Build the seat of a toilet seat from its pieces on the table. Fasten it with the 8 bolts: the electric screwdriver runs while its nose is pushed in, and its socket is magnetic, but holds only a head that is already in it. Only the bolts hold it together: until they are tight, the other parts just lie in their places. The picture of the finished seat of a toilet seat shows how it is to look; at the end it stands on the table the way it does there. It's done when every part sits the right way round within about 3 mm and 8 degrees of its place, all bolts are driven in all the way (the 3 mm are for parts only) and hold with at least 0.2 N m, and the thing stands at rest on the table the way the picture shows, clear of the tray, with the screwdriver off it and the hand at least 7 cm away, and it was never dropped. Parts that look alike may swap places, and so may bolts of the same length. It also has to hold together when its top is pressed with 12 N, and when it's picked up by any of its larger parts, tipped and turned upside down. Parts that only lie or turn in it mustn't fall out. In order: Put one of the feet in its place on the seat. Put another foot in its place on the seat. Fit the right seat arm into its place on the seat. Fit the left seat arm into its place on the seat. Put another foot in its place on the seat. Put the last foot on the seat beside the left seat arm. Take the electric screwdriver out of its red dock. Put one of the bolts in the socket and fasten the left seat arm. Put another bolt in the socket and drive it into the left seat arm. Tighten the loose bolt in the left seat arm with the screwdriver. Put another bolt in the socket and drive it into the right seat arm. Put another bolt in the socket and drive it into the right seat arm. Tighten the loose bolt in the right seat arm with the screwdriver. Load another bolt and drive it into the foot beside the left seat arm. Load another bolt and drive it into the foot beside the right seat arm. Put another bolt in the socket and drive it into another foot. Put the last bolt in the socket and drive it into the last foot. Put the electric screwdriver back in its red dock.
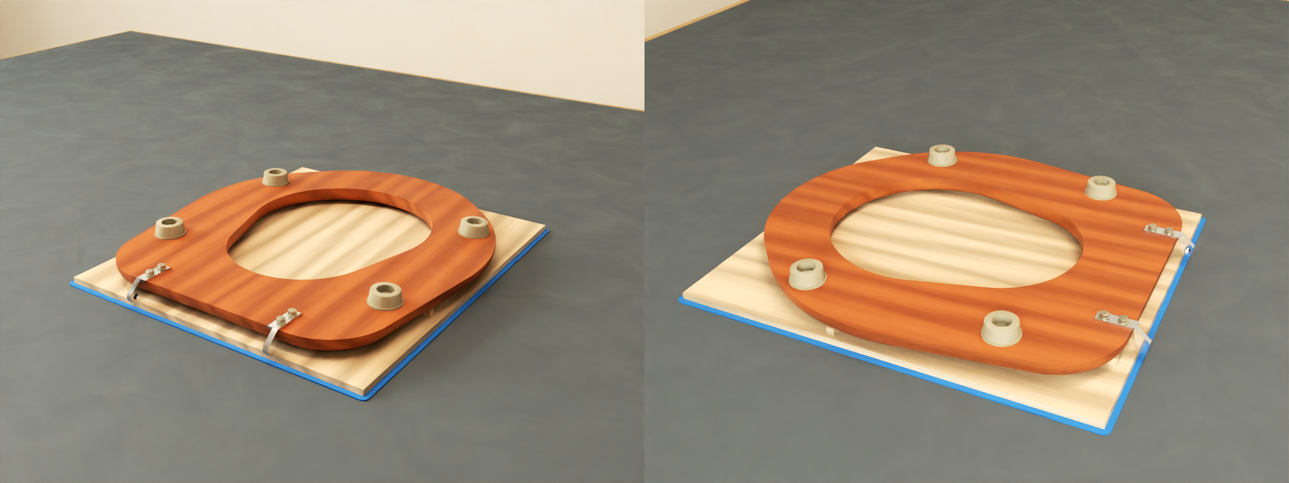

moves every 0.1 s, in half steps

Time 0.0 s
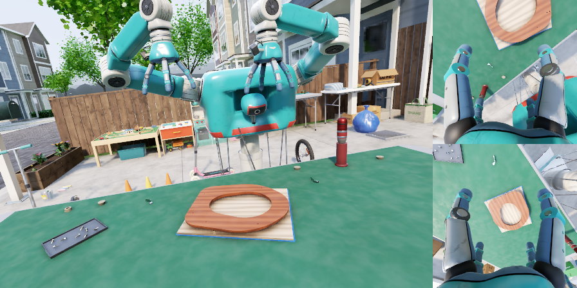C515 R466499427500600500599500515126t500427623i572500623m500572623r428500623e413478464 L542507432499600500401499484126t500573623i573500623m500427623r427500623e605472462

R500498503 L500498503
hold
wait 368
R499492501 L499492501
R499480501e500484500 L499480501e499482501
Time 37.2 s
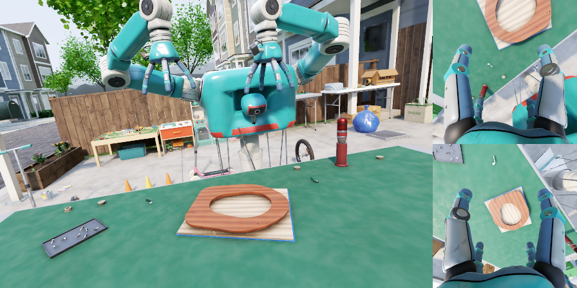C515 R466499427500600500599500515126t500427623i572500623m500572623r428500623e413478464 L542507432498600500401498484126t500573623i573500623m500427623r427500623e605472462

R500464503e500466503 L500462503e499464504
R502450504e500452503 L500450503e500450506
R500442503e500446503 L500444503e499444504
R499440501e499444501 L500442503e500442503
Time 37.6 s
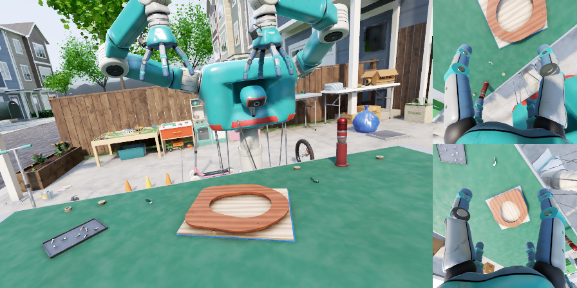C515 R466489427500600500599500515126t500427623i572500623m500572623r428500623e413469465 L542497433498600500401498484126t500573623i573500623m500427623r427500623e605462463

R499446501e497448500 L501446501e501446501
R501456501e499456499 L500456500e501454499
R501472501 L499470501
Le501488496
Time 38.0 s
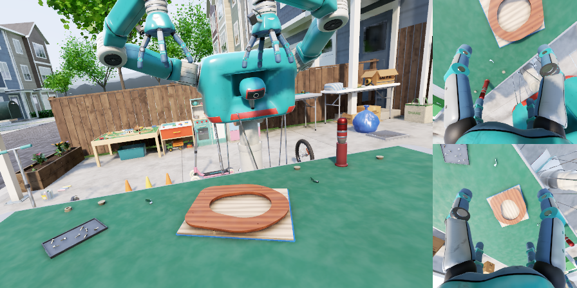C515 R466481427500600500599500515126t500427623i572500623m500572623r428500623e414460465 L542489432498600500401498484126t500573623i573500623m500427623r427500623e604453464

R499494501e497496497
hold
R500498503
hold
hold
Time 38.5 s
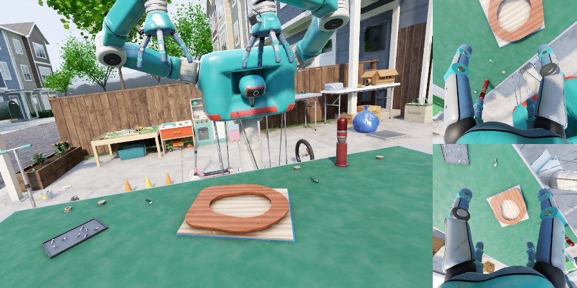C515 R466480427500600500599500515126t500427623i572500623m500572623r428500623e413459465 L542488432498600500401498484126t500573623i573500623m500427623r427500623e605452463

Ri503500499r497500499
Ri510500495r490500495
Ri512500494r488500494
Ri518500489r482500489
Ri516500489r484500489
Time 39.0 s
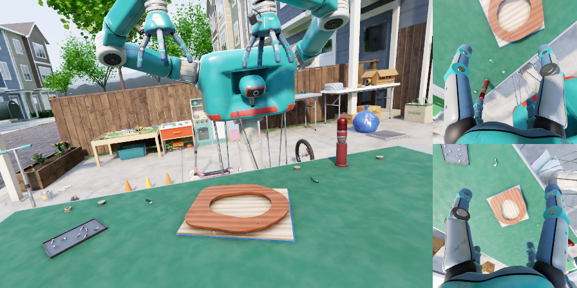C515 R466480427500600500599500515126t500427623i582500619m500572623r418500619e413459465 L542488432498600500401498484126t500573623i573500623m500427623r427500623e605452463

Ri511500492r489500492
Ri506500495r494500495
hold
Ri501500499r499500499
hold
Ri502500498r498500498
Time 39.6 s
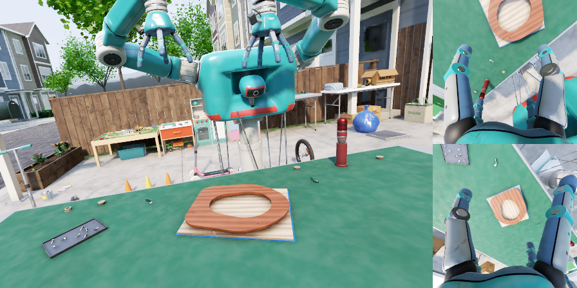C515 R466480427500600500599500515126t500427623i595500610m500572623r405500610e413459465 L542488432498600500401498484126t500573623i573500623m500427623r427500623e605452463

hold
Li504500498r496500498
Li512500494r488500494
Li515500492r485500492
Li516500491r484500491
Li511500492r489500492
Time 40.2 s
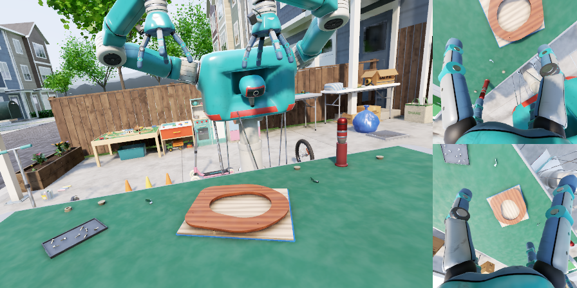C515 R466480427500600500599500515126t500427623i595500610m500572623r405500610e413459465 L542488432498600500401498484126t500573623i586500616m500427623r414500616e605452463

Li510500492r490500492
hold
hold
hold
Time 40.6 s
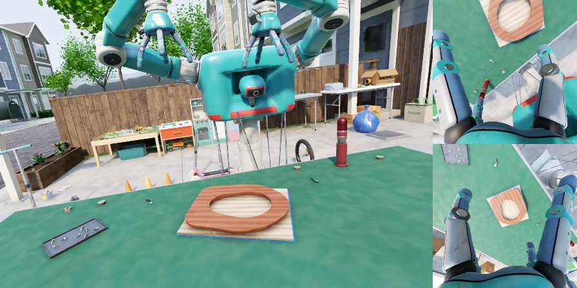C515 R466480427500600500599500515126t500427623i595500610m500572623r405500610e413459465 L542488432498600500401498484126t500573623i596500609m500427623r404500609e605452463

hold
Rt500502501i501500499m500498501r499500499 L503496503t500498501m500503501
Rt500506502m500491503 L513496507500498500500t500494502i498500502m500509503r502500502
Rt500514504i498500501m500480505r502500501 L527500512500496500500t500488504i495500504m500518505r505500504e531492505
Rt500525504i497500502m500462504r503500502 L546506518500496500500t500478504m500533504
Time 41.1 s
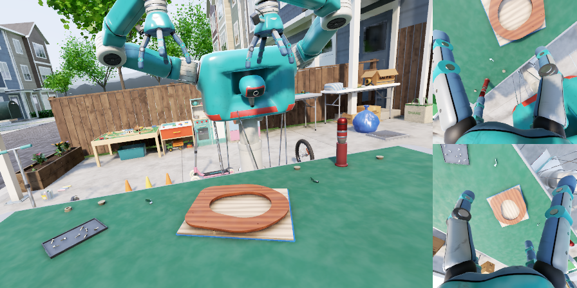C515 R466480427500600500599500515124t500431625i594500610m500568625r406500610e413459465 L544488433498600500401498483124t500569625i596500609m500432625r404500609e608451464

Rt500525503i495500504m500462501r505500504 L563512526500494500500t500479502i495500504m500532502r505500504
Rt500529498i496500503m500457492r504500503 L575524532500490500500t500471499i495500504m500543494r505500504
Rt500483495i499500501m500524495r501500501 L582534536500490500500t500480497i495500504m500528493r505500504
Rt500490495i507500494m500522496r493500494 L583542537500490500500t500516496i499500500m500477496r501500500
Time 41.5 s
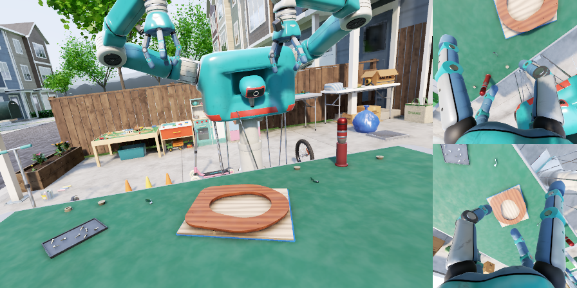C515 R466480427500600500599500515049t500462627i587500616m500524625r413500616e413459465 L558493439498600499403498477054t500540627i590500614m500473626r410500614e627454466

Rt500496496i508500494m500519498r492500494 L583544537500490500500t500521497i507500494r493500494
L585546536500490500500t500519497
Rt500503499i507500494m500502498r493500494 L585548536501492499500t500501498i506500495m500488498r494500495
Rt500504500m500496499 L583550534501492499500i503500498r497500498
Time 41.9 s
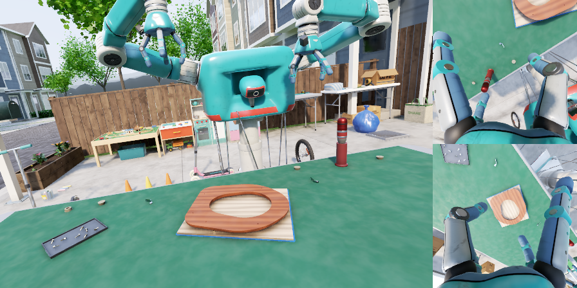C515 R466480427500600500599500515078t500454623i593500611m500546623r407500611e413459465 L579506447498600499405498469097t500556623i595500610m500446624r405500610e646460473

Rt500510500i503500497m500489500r497500497 L580550531500490500500t500494500i502500499m500502499r498500499
Rt500511500m500488500 L579550530500490500500m500503499
Rt500512500m500488500 L579550530501490499500t500495500m500504500
Rt500512500m500488500 L579550530500490500500t500498500m500505500
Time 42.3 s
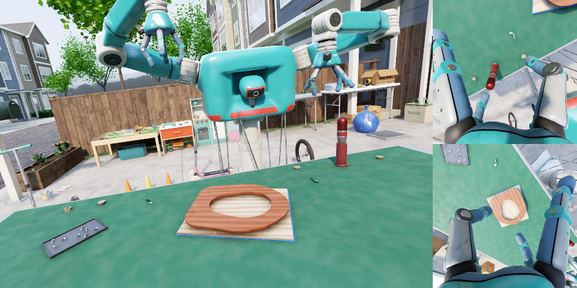C515 R466480427500600500599500515061t500463623i594500611m500537623r406500611e413459465 L595516453499600499407498463089t500551623i597500608m500448623r403500608e662467484

Rt500506499i502500498m500491498r498500498 L580552531500490500500t500493500m500505500e559516572
Rt500517494i501500500m500476491r499500500 L580552531500490500500t500493499m500505500
Rt500527487i498500501m500463479r502500501 L579552533500492500500t500492497m500510496
Rt500527485i496500503m500464477r504500503 L577556534500492500500t500496498m500505500
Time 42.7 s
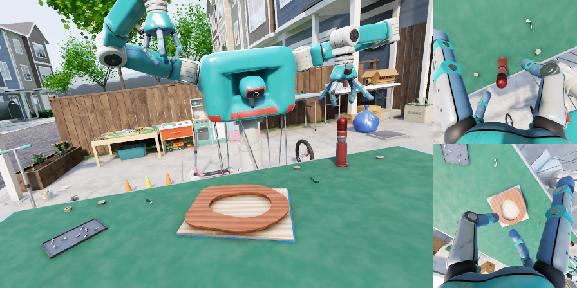C515 R466480427500600500599500515016t500483618i593500612m500513616r407500612e413460464 L615530460499600499410498456074t500542622i596500608m500455623r404500608e675471501

Rt500491505i498500501m500513507r502500501 L579560533501490499500t500495495m500508495
Ri505500496r495500496 L580562531501490499500t500495495m500506495
L576562530500490500500t500495495m500510490
L572562529500490500500t500496496m500504495
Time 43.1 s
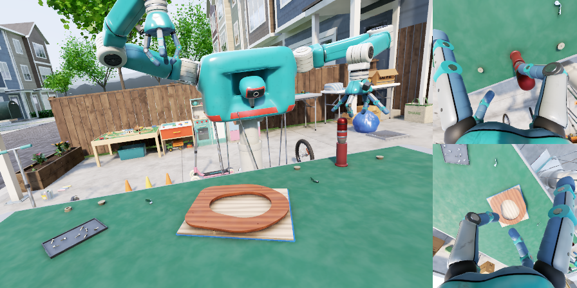C515 R466480427500600500599500515026t500478622i593500611m500518621r407500611e413460464 L630543466499600499413499450060t500537617i596500608m500464618r404500608e681473517

Rt500499500 L570562527500490500500t500492494m500504495
L572564526499490499500t500492496m500504498
Rt500499500 L570566525499490499500t500493497e507500534
L569572526500490500500t500496499m500504499
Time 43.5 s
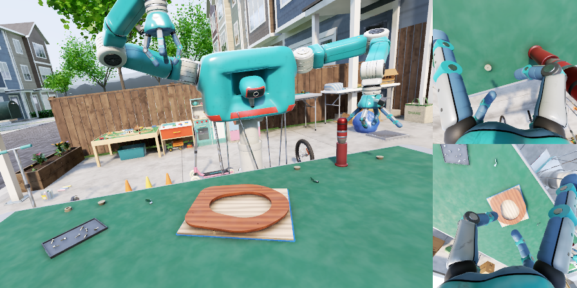C515 R466480427500600500599500515036t500476623i596500609m500525623r404500609e413459465 L646558472499600499418499443045t500528612i596500608m500470612r404500608e683474527

L563574526500490500500t500500499m500505499
L555578527500492500500t500502500
L546574521499494499500t500501500
L534564513499496499500t500498500
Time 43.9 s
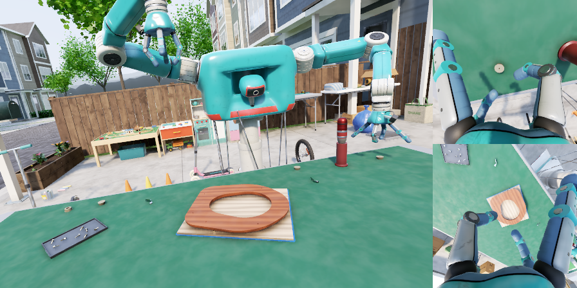C515 R466480427500600500599500515038t500474623i596500609m500526623r404500609e413459465 L661577477499600499422499438040t500528611i596500608m500475611r404500608e684479529

L523550508t500497500
L513532507500498500500
L506516505
L500504503
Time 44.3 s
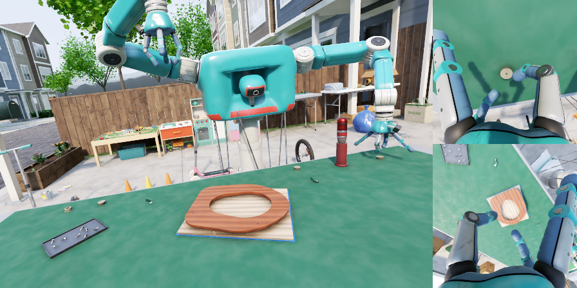C515 R466480427500600500599500515038t500474623i596500609m500526623r404500609e413459465 L664586479499600499423499436036t500525611i596500608m500475611r404500608e684483528

hold
hold
hold
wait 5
L501500501
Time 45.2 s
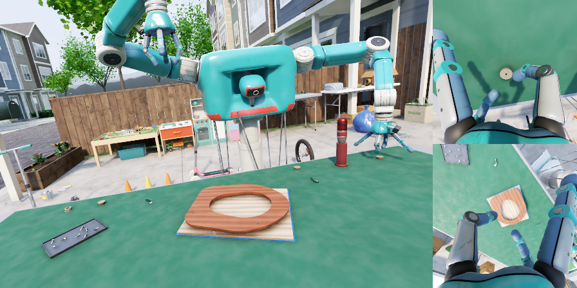C515 R466480427500600500599500515038t500474623i596500609m500526623r404500609e413459465 L664586479499600499423499437036t500525611i596500608m500475611r404500608e684483528

L500506503
L497514503
L496526502
L494532503
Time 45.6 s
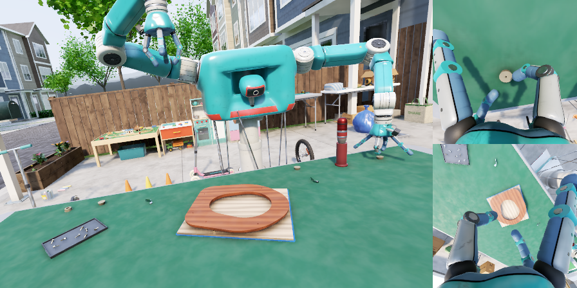C515 R466480427500600500599500515038t500474623i596500609m500526623r404500609e413459465 L664590479499600499423499437036t500525611i596500608m500475611r404500608e684486527

L497528503
L497520503
L499512501e498506490
L500506500
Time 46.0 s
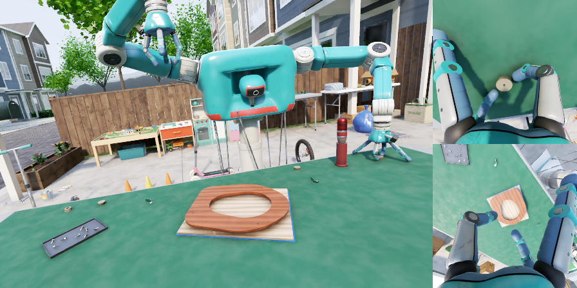C515 R466480427500600500599500515038t500474623i596500609m500526623r404500609e413459465 L663595479499600499423499436036t500525611i596500608m500475611r404500608e683490525

hold
hold
Lt500498500m500502500
Lt500496500m500505500
hold
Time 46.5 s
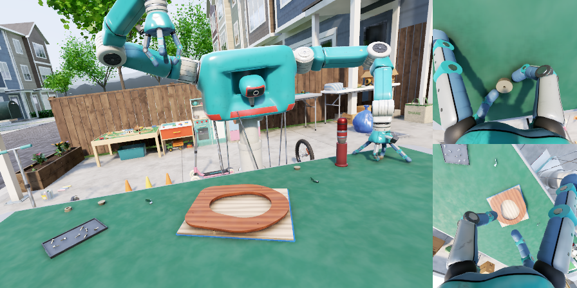C515 R466480427500600500599500515038t500474623i596500609m500526623r404500609e413459465 L663596479499600499423499436033t500523611i596500608m500476611r404500608e683490525

Lt500496500m500505500
Lt500497500m500505500
Lt500497500m500505500
Lt500497500m500505500
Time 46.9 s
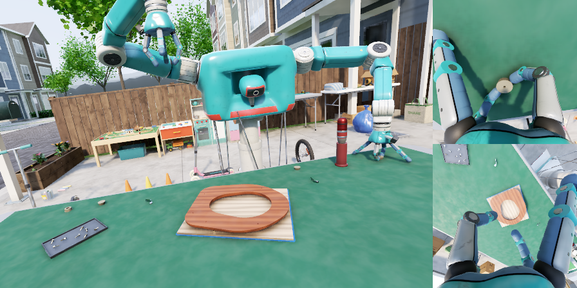C515 R466480427500600500599500515038t500474623i596500609m500526623r404500609e413459465 L663596479499600499423499436023t500519611i596500608m500482611r404500608e683490525

Lt500496500m500505500
Lt500499499m500502498
Lt500499498i497500503m500504497r503500503
Li495500504r505500504
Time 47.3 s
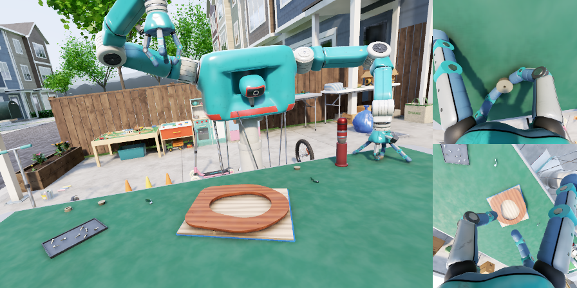C515 R466480427500600500599500515038t500474623i596500609m500526623r404500609e413459465 L663596479499600499423499436021t500518611i596500609m500484611r404500609e683490525

Lt500496498i494500505m500505498r506500505
hold
Li495500504r505500504
hold
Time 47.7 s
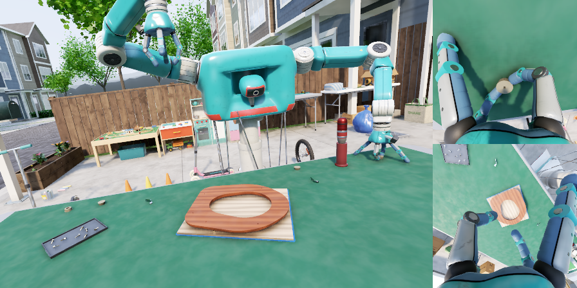C515 R466480427500600500599500515038t500474623i596500609m500526623r404500609e413459465 L663596479499600499423499436019t500517610i591500613m500484611r408500612e683490525

Lt500498499
Li498500501r503500502
hold
hold
L499496501i496500503r504500503
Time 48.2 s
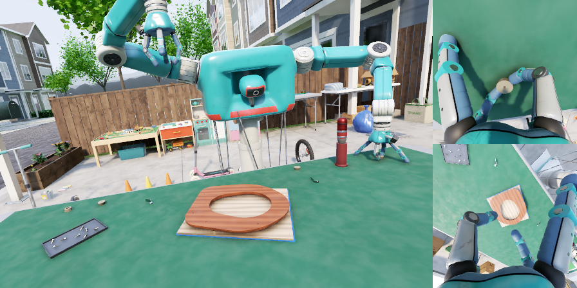C515 R466480427500600500599500515038t500474623i596500609m500526623r404500609e413459465 L663596479499600499423499436019t500517611i590500614m500484611r409500613e683490525

L499494501i494500504r505500504
L501490501
L501484501i496500502r503500502
L499472501i497500502r500500499
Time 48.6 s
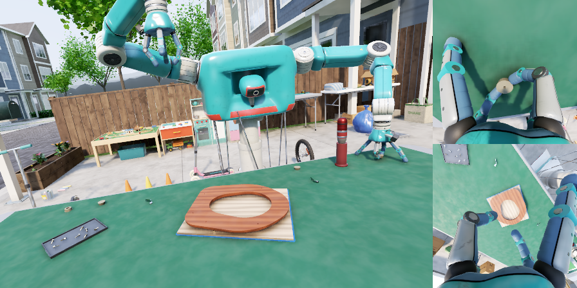C515 R466480427500600500599500515038t500474623i596500609m500526623r404500609e413459465 L663594479499600499423499436019t500517611i585500617m500484611r413500616e684488526

L499462501i498500501
L500462503
L500466503
L499478501
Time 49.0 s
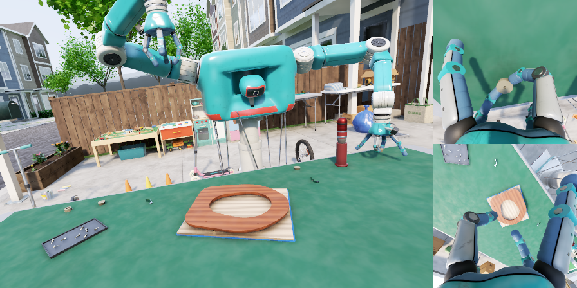C515 R466480427500600500599500515038t500474623i596500609m500526623r404500609e413459465 L663588480500600499423499436019t500517611i583500618m500484611r415500618e684484528

L500490500m500505497
hold
hold
hold
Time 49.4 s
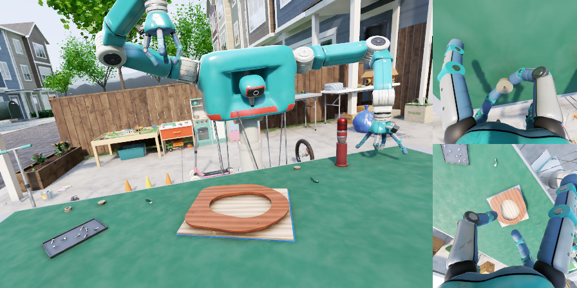C515 R466480427500600500599500515038t500474623i596500609m500526623r404500609e413459465 L663586479499600499423499437019t500517611i583500618m500485611r415500618e684483528

hold
hold
hold
hold
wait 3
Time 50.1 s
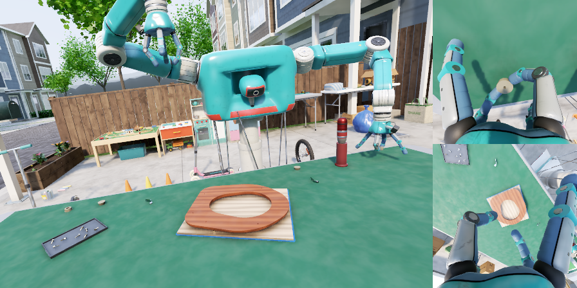C515 R466480427500600500599500515038t500474623i596500609m500526623r404500609e413459465 L663586479499600499423499436019t500517611i583500618m500485611r415500618e684483528

R504498501500500497500 L500488500500500503500
R509500503501498493500e497498506 L497476500499498507500
R517504502502498486500e493494510 L490456496496494513500
R526506502502498480500e492494512 L480438492498490520500
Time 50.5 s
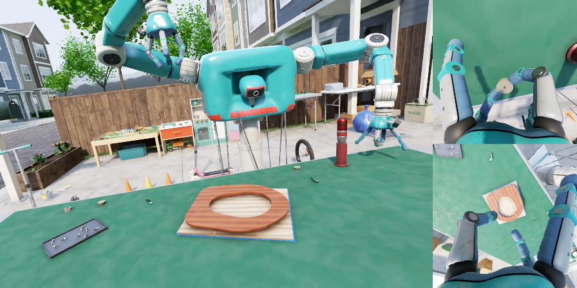C515 R469481427508600502598492516038t500474623i596500609m500526623r404500609e413459466 L661579479492600498425492434019t500517611i583500618m500485611r415500618e684480531

R537512502503496473500e492496512 L473422485498488526500
R548518501503494467500 L465412481498486528500
R551518501505494466500 L457410479498484531500
R551518504503494465500 L447412478500484533500
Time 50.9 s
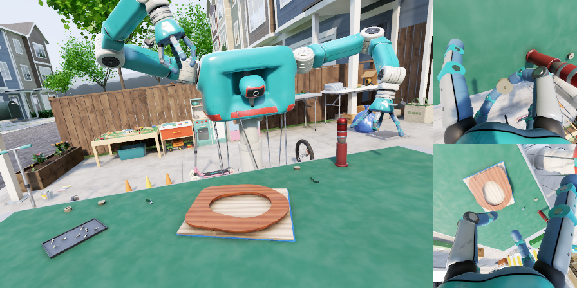C515 R479485428528596505594472519038t500474623i596500609m500526623r404500609e411460467 L654563475474596495435478428019t500517611i583500618m500485611r415500618e684471535

R550520503503496465500 L440418474501484534500
R548520501503496465500 L438422469501486534500
R551520501502494466500 L437424468502486532500m500504498
R552520503502494466500 L434426468502486532500
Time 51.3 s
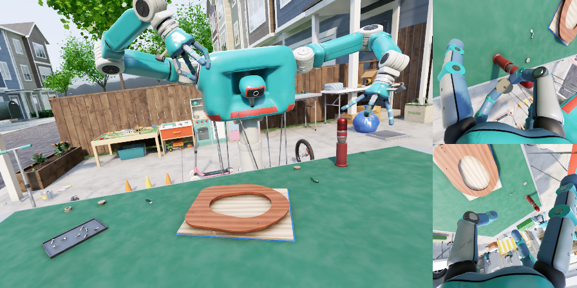C515 R492490428554583509581445523038t500474623i596500609m500526623r404500609e409466467 L638544467449586491453464420019t500517611i583500618m500485611r415500618e683469536

R552518503503496465500 L431428468502486532500
R550518503503496465500 L433430470504488534500
R551520504500496465500 L433432470505488532500
R551522504500496465500 L430432467505488532500e499502472
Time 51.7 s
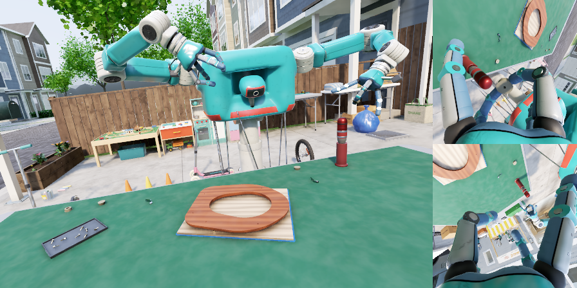C515 R505495428574566512562425524038t500474623i596500609m500526623r404500609e408474466 L622529460431571488471457415019t500517611i583500618m500485611r415500618e683469532

R550520503500498465500 L427436467507490534500
R552520503500498465500 L424440464507490534500
R555520503502496466500 L423444466507490534500
R555520500502498466500 L423444466507492534500
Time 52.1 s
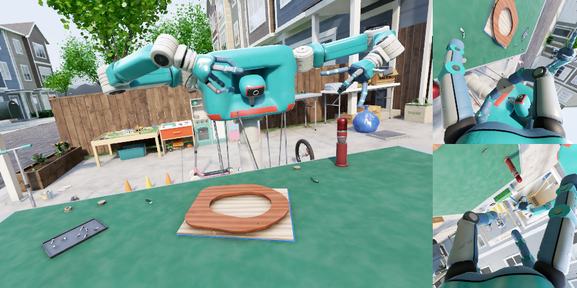C515 R515499429587547514543413524038t500474623i596500609m500526623r404500609e410485463 L607517453417555486486456411019t500517611i583500618m500485611r415500618e683472523

R554518501499498466500 L420444466507492534500
R551516504497498465500 L417446463510492534500
R553516505500500465500 L417450463510494534500e483528440
R554516507500500465500e534582493 L415456462508494535500
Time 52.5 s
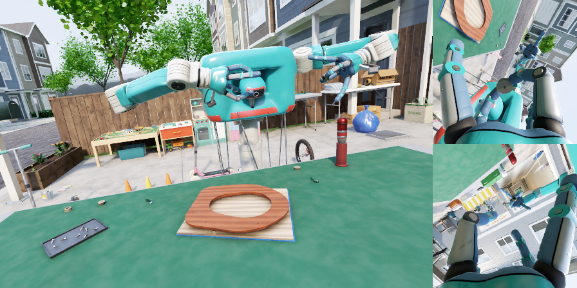C515 R527503429596522515518405525038t500474623i596500609m500526623r404500609e416502460 L588506445407533485501461408019t500517611i583500618m500485611r415500618e680478511

R554514507500500470500 L414464463510494534500
R551510507499500475500 L411470466510496534500
R550514508499500480500 L414490472509498531500
R548506507501500487500 L420502471508498527500
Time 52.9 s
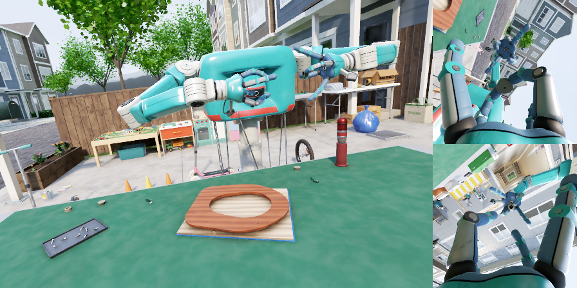C515 R540506430599501515498403525038t500474623i596500609m500526623r404500609e425516459 L567500436402508484513471405019t500517611i583500618m500485611r415500618e673489496

R541500509500500494500 L436514478505498521500
R533496509 L451522485502498513500
R521494506 L470520491502498507500
R513496504 L484514496
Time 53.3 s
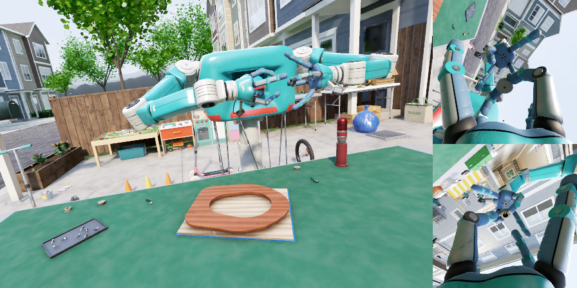C515 R546506431599500515496403525038t500474623i596500609m500526623r404500609e430518456 L558504433401500483517475405019t500517611i583500618m500485611r415500618e665501489

L494506500
R501496501
hold
hold
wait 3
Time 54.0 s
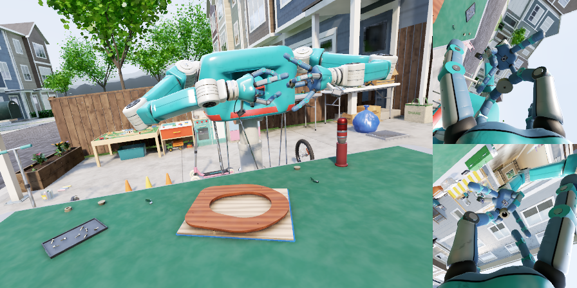C515 R547506431599500515496403525038t500474623i596500609m500526623r404500609e430517456 L557505433401499483517475405019t500517611i583500618m500485611r415500618e665502488

hold
hold
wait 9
R503496503
R507496504
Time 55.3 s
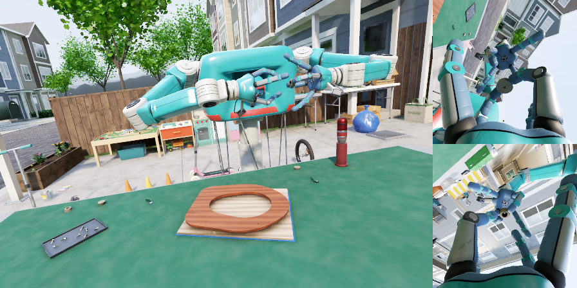C515 R548506431599500515496403525038t500474623i596500609m500526623r404500609e431517456 L557505433401499483517475405019t500517611i583500618m500485611r415500618e665502488

R516496504
R524494503
R531492505500502500500
R531492505499502501500
